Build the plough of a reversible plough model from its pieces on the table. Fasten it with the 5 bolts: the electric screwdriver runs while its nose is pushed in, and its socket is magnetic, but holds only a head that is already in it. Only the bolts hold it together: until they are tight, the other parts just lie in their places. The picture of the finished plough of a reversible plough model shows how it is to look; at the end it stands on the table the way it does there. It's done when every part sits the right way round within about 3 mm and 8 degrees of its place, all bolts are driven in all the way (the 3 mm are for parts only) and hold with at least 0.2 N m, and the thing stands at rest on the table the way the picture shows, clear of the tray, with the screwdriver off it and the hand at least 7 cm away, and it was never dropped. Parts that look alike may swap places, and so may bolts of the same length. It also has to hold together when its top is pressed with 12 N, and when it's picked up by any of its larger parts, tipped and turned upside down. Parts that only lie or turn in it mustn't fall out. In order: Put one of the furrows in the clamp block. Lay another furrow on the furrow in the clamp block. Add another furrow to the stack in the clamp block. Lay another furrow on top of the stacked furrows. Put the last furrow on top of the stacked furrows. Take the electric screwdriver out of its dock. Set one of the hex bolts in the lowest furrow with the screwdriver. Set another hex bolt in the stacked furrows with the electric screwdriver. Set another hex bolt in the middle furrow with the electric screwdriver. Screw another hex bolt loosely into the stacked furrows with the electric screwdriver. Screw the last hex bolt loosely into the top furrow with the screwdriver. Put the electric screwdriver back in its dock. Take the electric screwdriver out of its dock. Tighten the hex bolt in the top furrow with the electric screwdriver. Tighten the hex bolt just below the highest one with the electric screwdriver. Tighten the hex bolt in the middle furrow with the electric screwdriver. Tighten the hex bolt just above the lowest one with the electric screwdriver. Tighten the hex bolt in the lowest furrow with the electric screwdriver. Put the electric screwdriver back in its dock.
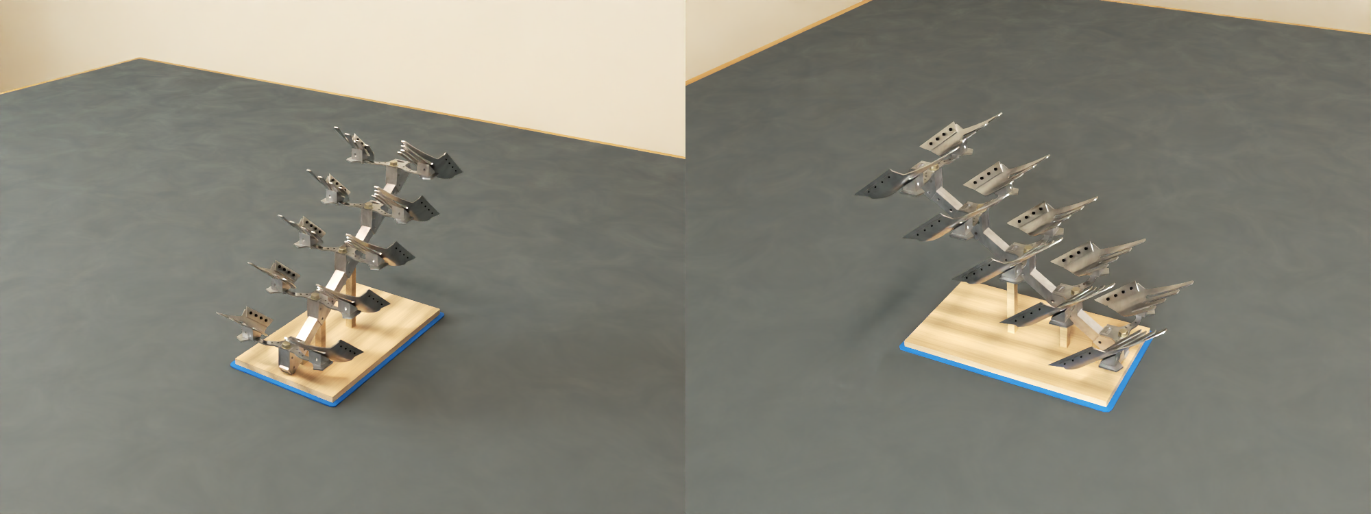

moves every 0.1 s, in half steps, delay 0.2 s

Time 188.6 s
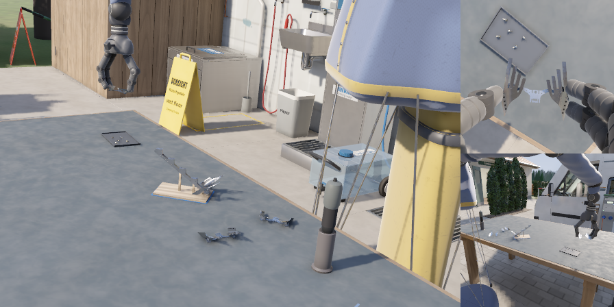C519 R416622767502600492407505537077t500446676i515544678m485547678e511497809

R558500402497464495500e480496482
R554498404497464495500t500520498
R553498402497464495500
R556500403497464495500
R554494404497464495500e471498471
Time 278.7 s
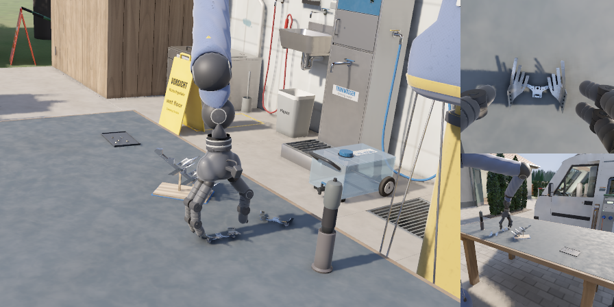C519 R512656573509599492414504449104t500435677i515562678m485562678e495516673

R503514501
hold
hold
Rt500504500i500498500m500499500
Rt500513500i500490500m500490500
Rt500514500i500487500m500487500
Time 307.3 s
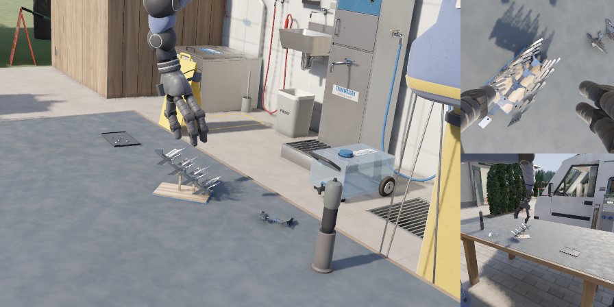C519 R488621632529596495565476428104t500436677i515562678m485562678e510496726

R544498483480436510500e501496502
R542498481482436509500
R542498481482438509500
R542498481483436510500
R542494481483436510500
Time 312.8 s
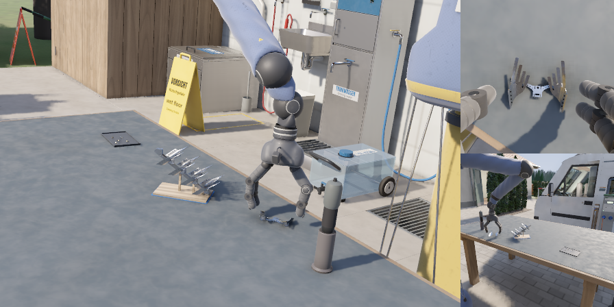C519 R548655603499599488407503537104t500436677i515562678m485562678e498515693

R502514499
R502506499
R503500501
hold
Rt500510500i500493500m500494500
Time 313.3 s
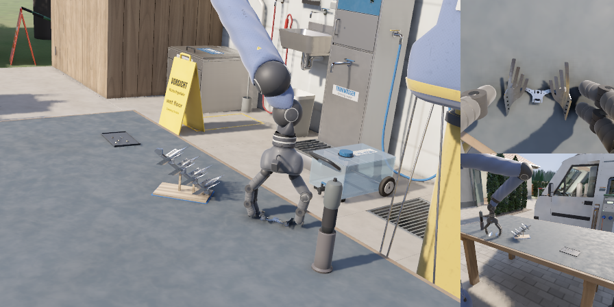C519 R548659603499599488407503537104t500436677i515562678m485562678e498518692

Rt500516500i500487500m500488500
Rt500513500i500487500m500488500
Rt500506500i500489500m500488500
Rt500490500i500495500m500500501
Rt500496500i500497500m500497500
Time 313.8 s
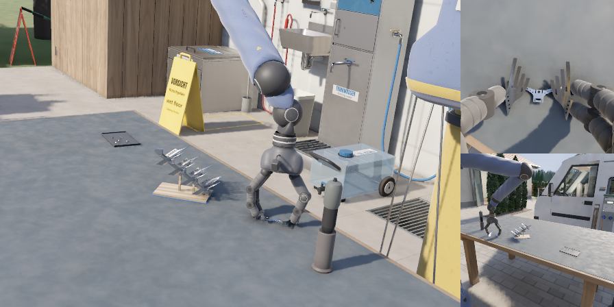C519 R548659603499599488407503537080t500449677i515550678m485552678e498518692

Rt500508499i500494499m500493499
Rt500521498i500483498m500481498
Rt500520498
Rt500520498i500482498m500481498
Rt500521498
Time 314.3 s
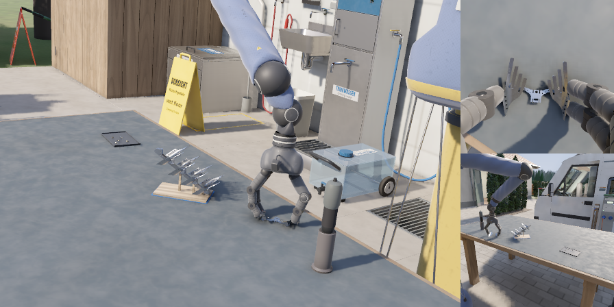C519 R548659603499599488407503537077t500447676i515544678m485547678e498518692

hold
Rt500521497
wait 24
R503494501
R504480500
R503464498
R502450499
R501438502
R503422501
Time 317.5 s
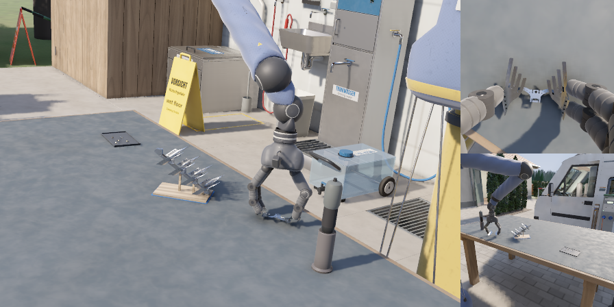C519 R548654603499599488407504537077t500447676i515544678m485547678e498515694

R503406498e501452521
R503398498502502499500
R501394502502506499500
R491392505502516496500e511446538
R482402509503530493500
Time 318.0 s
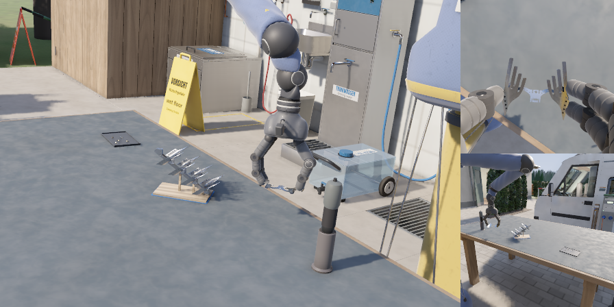C519 R548631603499599488408504538077t500447676i515544678m485547678e499503701

R471426513504546491500
R462454518504560488500
R456478517503566486500e519492551
R458492516504566488500
R459498518504564488500
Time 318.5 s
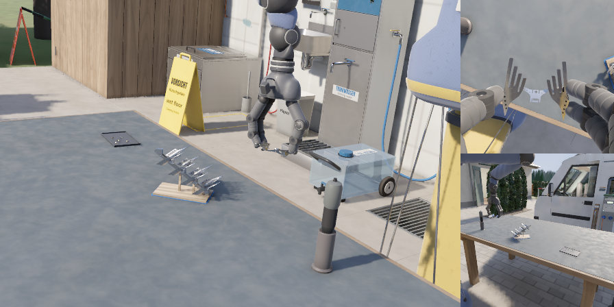C519 R540611607502599489431510572077t500447676i515544678m485547678e504495714

R459498518506564487500
R459494518507564489500
R459494518506564491500
R458496519506564491500
R460498519507564489500
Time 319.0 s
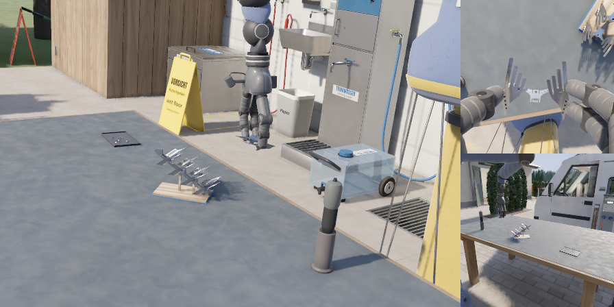C519 R528611612508599491487510599077t500447676i515544678m485547678e508496723

R460498519509564488500
R460498519510564489500
R460498519510564489500
R459498518511564491500e509496515
R459496518511564491500
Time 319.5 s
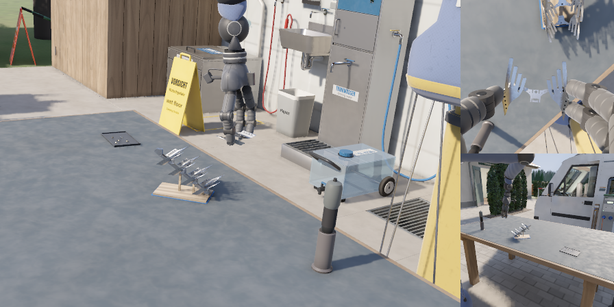C519 R515611618514599492553500585077t500447676i515544678m485547678e511497729

R454490521513570490500
R456492520513566490500
R460500519514562489500
R461498517514562489500
R459498518515564491500e499496498
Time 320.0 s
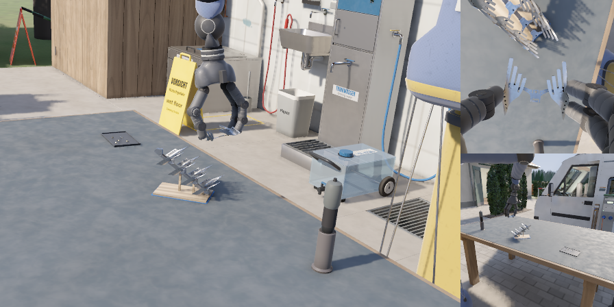C519 R503611624519598493591485537077t500447676i515544678m485547678e512497731

R460498519516564492500
R460494519516562492500
R459496520515562491500
R460498519517562490500
R460498519518562491500
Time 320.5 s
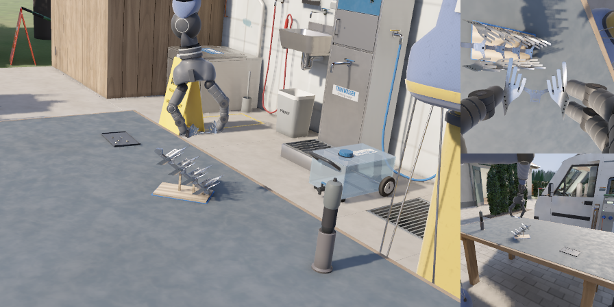C519 R492611629524597493594475476077t500447676i515544678m485547678e512497730

R459498518519562493500e491496485
R459498518521562492500
R462498518521562492500
R460498519521562492500
R460494519521562492500
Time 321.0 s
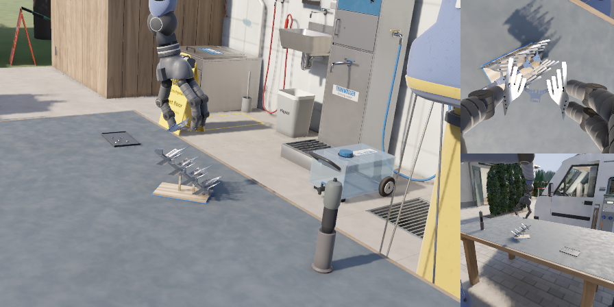C519 R480611634530595495560477423077t500447676i515544678m485547678e510497727

R460494519522560494500i500483497e487494475
R459496518522560494500e486482469
R462498518524560493500
R464506517522556494500e484492465
R472522515517542497500e485494467
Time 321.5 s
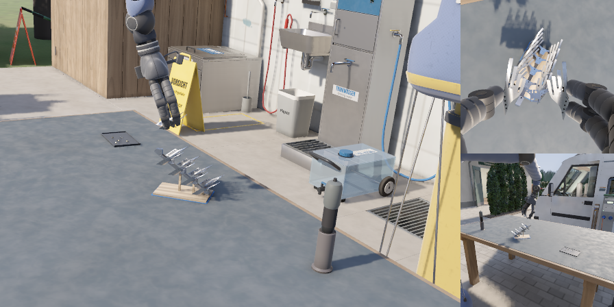C519 R468611639535594495504493400077t500447676i515544678m485547678e507494721

R484538508511526498500
R496552505
R504552502501502502500e491518482
R504540500
R503522498
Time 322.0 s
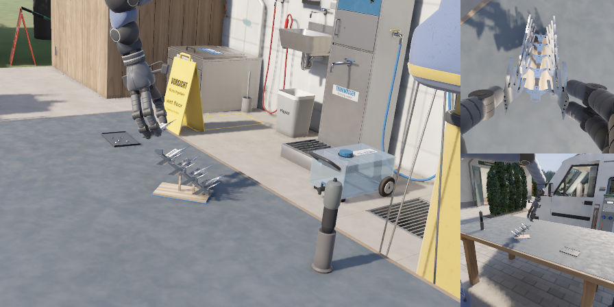C519 R463621642537593496482503402077t500447676i515544678m485547678e504496714

R503506501
hold
R504498500500500500500
hold
hold
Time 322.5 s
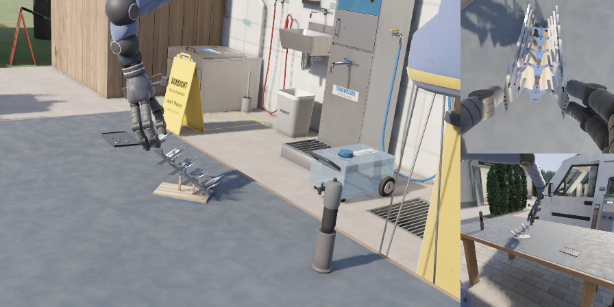C519 R464626642536593496482503402077t500447676i515544678m485547678e504497714

R503496501
hold
hold
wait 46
R504498500499500503500
R508500498501500506500
